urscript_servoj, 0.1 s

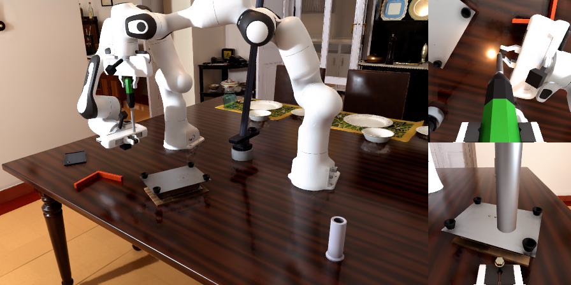R joints -19 16 6 150 78 85 14, 419 -238 155, 4 99 -10, 100 -4 0, 2. L joints 44 26 19 77 -10 78 77, 421 -227 385, 3 1 -100, 23 -97 0, 28. Camera 1250 854 632, -73 -59 -35, -63 78 -2
servoj([-0.3260, 0.2833, 0.1046, 2.6187, 1.3527, 1.4870, 0.2444]) # right
rq_move(250) # right
servoj([0.7751, 0.4461, 0.3314, 1.3428, -0.1703, 1.3680, 1.3407]) # left
rq_move(166) # left

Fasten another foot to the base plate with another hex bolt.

rq_move(255) # right
servoj([0.7747, 0.4435, 0.3316, 1.3544, -0.1701, 1.3588, 1.3422]) # left
rq_move(255) # left
